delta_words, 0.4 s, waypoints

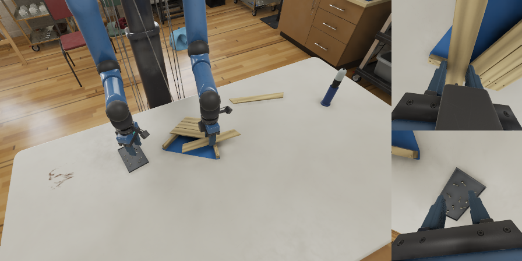R -300 743 543, 0 100 1, -24 1 -97, 44. L 21 761 592, 0 100 0, -32 0 95, 38. Base. Camera 832, -4 76 64, 100 6 0

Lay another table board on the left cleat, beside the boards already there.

L left 66 away 7 cw 24 close 10 B500500500
